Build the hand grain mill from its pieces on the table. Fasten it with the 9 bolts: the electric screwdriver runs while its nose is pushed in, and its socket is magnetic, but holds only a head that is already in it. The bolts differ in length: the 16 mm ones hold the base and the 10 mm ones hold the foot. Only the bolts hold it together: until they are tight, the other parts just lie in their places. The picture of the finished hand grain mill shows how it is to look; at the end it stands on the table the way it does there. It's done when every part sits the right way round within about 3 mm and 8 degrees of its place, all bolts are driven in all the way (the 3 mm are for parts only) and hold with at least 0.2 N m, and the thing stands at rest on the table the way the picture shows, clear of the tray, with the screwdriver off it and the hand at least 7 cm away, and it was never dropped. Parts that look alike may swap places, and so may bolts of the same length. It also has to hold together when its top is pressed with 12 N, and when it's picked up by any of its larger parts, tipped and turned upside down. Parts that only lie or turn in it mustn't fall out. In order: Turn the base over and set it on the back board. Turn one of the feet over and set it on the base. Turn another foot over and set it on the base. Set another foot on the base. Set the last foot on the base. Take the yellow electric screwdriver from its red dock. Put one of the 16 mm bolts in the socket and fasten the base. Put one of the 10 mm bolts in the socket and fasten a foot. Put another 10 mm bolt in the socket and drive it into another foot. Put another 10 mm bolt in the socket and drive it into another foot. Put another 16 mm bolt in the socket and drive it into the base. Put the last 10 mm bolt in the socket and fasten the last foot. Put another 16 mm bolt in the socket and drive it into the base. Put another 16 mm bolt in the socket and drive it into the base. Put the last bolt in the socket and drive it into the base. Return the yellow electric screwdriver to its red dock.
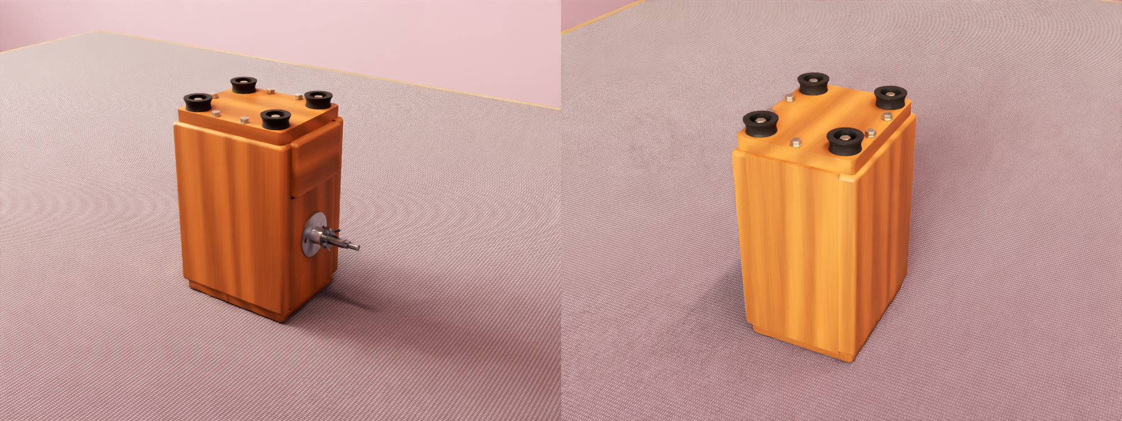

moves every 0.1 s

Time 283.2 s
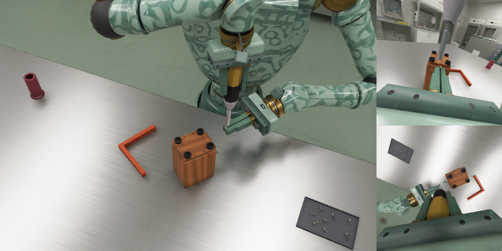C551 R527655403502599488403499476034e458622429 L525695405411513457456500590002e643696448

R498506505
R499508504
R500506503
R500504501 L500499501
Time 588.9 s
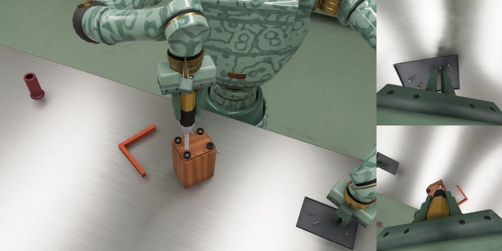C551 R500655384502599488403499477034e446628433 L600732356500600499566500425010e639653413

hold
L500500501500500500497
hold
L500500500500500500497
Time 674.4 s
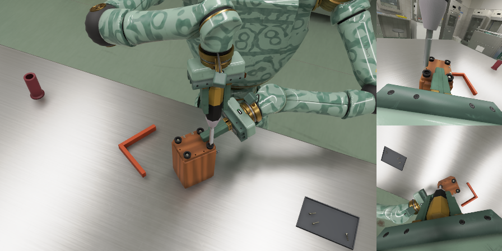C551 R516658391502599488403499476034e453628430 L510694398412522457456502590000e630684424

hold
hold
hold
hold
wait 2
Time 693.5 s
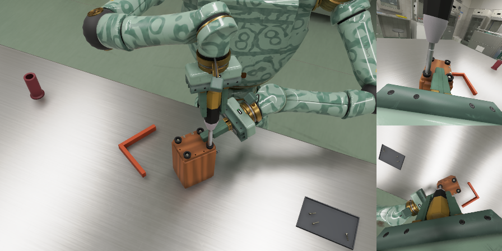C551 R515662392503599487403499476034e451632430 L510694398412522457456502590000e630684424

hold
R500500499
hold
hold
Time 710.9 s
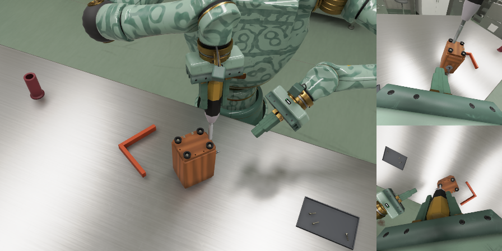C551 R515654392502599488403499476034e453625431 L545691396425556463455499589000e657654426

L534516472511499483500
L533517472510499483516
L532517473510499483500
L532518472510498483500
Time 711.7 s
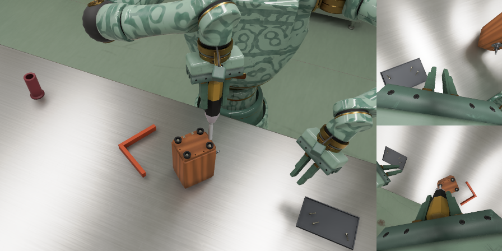C551 R515655392502599488403499476034e453625431 L571707372463591482451497587016e652638420

L529523474509498483500
L528526475509498483500
L525528476508498483500
L521528479507498484500
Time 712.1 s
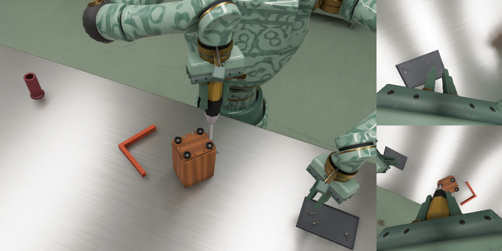C551 R515655392502599488403499476034e453625431 L582717361486599494448498585016e641639413

L518527484507498486500
R500498501 L513522489505499489500
L508516494503499492500
L503510498501499495500
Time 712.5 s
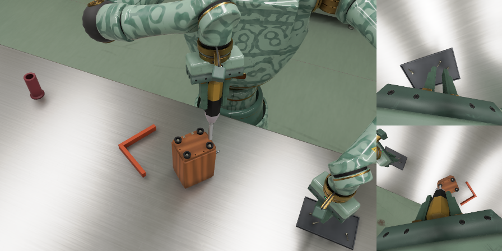C551 R515655392502599488403499476034e453625431 L587726357500600501446499584016e631643409

L501504500
hold
hold
hold
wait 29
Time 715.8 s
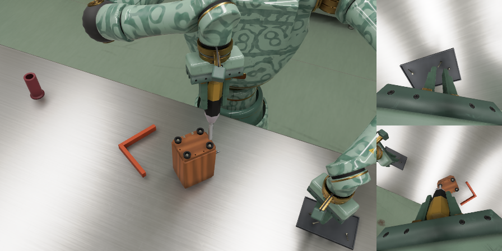C551 R515655392502599488403499476034e453625431 L587726357501600500446500584016e630644408

L499501500
L498502499
L498505498500501500500
L498507498
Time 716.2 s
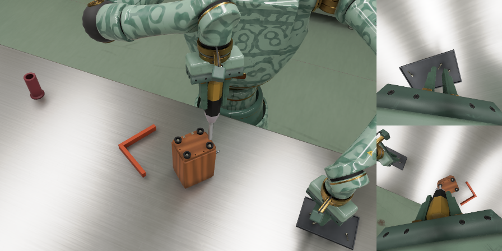C551 R515655392502599488403499476034e453625431 L586728356501600500447500585016e629645408

L499507500
L500506501
L500505501
L500505500
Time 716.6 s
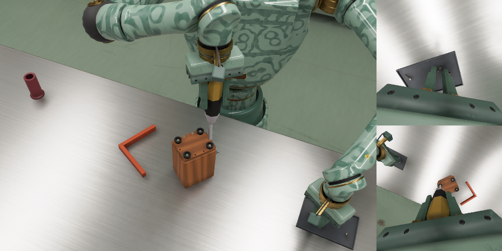C551 R515655392502599488403499476034e453625431 L586731356501600500447500585016e628647408

L500503500
L500502501
hold
hold
L500500501500500500494
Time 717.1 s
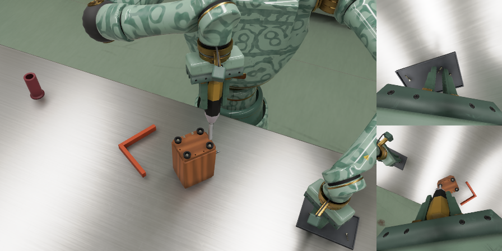C551 R515655392502599488403499476034e453625431 L586732356501600500447500585016e627647408

hold
L500500501500500500497
hold
L501500500500500500497
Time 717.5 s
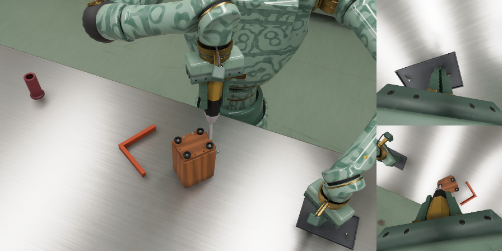C551 R515655392502599488403499476034e453625431 L586732356501600500447500585003e627647408

hold
hold
hold
hold
L500500501500500500504
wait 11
L500500501500500500490
L500499501
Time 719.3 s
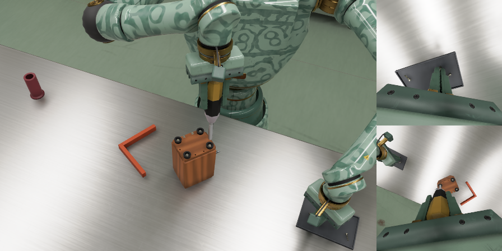C551 R515655392502599488403499476034e453625431 L586732356501600500447500585002e627647408

L500496500
L499489501499500502500
L497482502497500505500e513487504
L494475506495501509500
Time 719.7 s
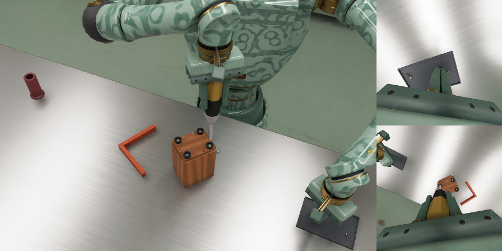C551 R515655392502599488403499476034e453625431 L585727356496600498447500585002e630645409

L490469510494501512500
L485468515493501515500
L481470520492502517500
L478472525491502518500
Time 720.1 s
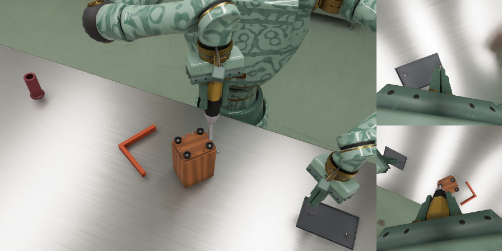C551 R515655392502599488403499476034e453625431 L579714363475596487449498586002e643640414

L475475527491502518500
L473479529491501518500
R501498502 L472483530491501517500e521504517
R505497505 L471485531490501517500
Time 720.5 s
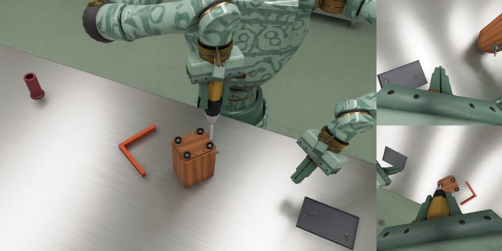C551 R515655392502599488403499476034e453625431 L568706375452584476451498587002e654641422

R509496510 L471486531490502518500
R515496515 L471487531490502518500
R519497519 L470488530490502518500
R519498519 L469490530490501518500
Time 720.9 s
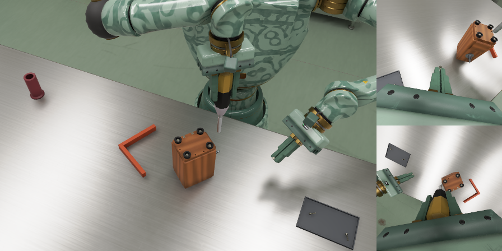C551 R522654398502599487403499476034e455623430 L555701387432566466454498589002e659647427

R517499517e509497497 L468490530491501518500
R512501513 L467490529490501517500
R508502509 L466491528489501517500
R504501505 L465491524489501518500
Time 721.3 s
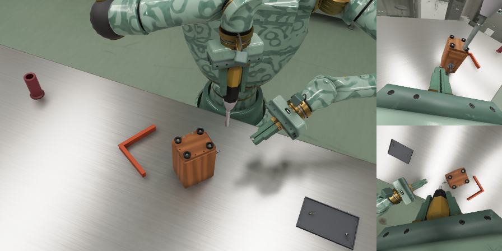C551 R527655402502599488403499476034e458622429 L542698399418542460456499590002e658663431

L464492521490500518500
L466494515491500516500
L469496510491500514500
L476497505493500511500
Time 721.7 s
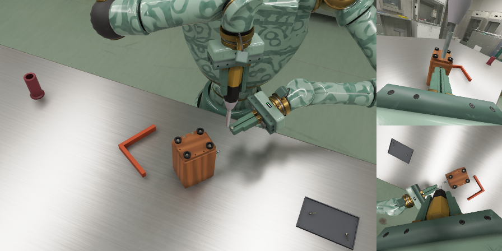C551 R527655403502599488403499476034e458622429 L530695405412521458457500590002e650683437

L484498502496499507500
L492499501498499504500
hold
hold
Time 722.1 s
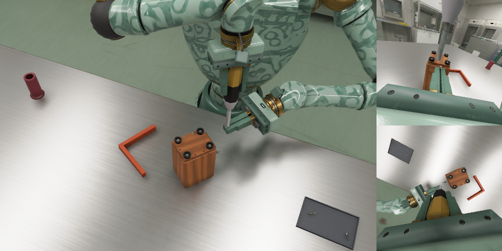C551 R527655403502599488403499476034e458622429 L525695405411513456456501590002e646690440

hold
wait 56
R499499503
R499501506
R499503507
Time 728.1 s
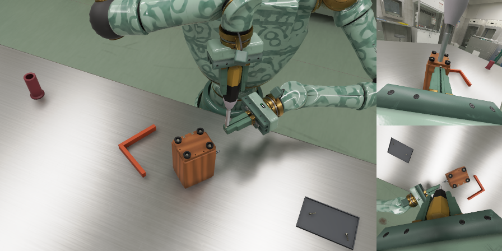C551 R526656404502599487403499476034e457622429 L525695405411513456456501590002e646690440

R499506506
R499506504 L500499500
R500504502
R500502501
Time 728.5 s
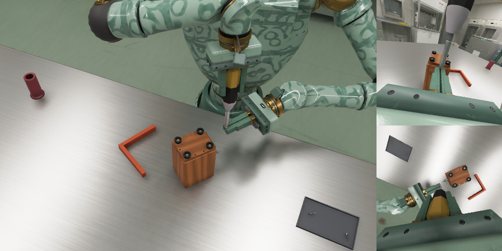C551 R526658405502599488403499476034e457624429 L525695405411513456456501590002e646690440

R500503500
R500504500
R500506500
R500506501 L499497501499500502500
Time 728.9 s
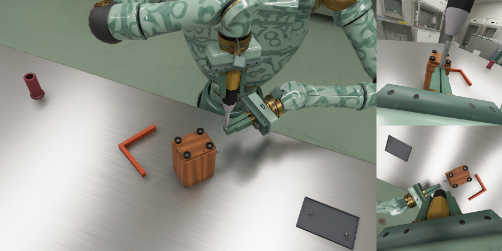C551 R526660405502599488403499476034e456625429 L525696405411514456456500590002e646690440

L499497501498500504500
R500503501 L498496500496500506500
L499496500495500508500
L499497500496500507500
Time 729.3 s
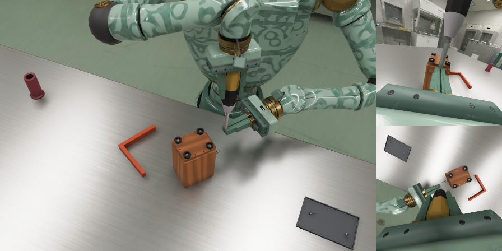C551 R526661405502599487403499476034e456625429 L525695405410505456456501590002e645694445

L499497500497500505500
R500500501 L499497500498500503500
R500498501
R500497501
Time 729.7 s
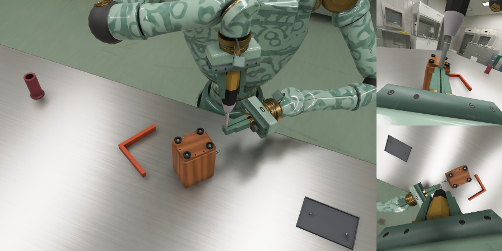C551 R526660405502599487403499476034e456625429 L525695405410501456456501590001e644697448

R501497501
hold
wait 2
R500498501
hold
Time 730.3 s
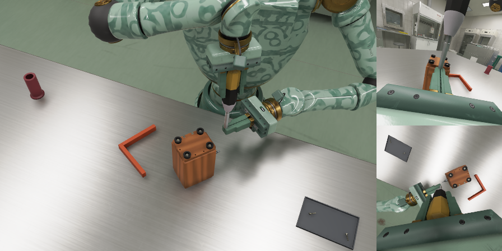C551 R526659405502599487403499476034e457624429 L525695405410501456456501590001e644697448

hold
hold
hold
hold
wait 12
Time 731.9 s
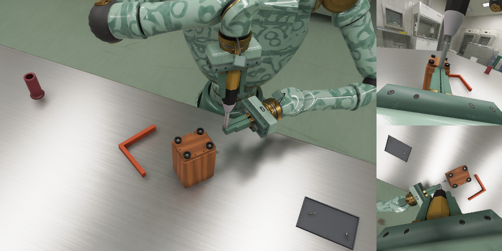C551 R526659405502599487403499476034e456624429 L525695405410501456456501590001e644697448

hold
hold
hold
hold
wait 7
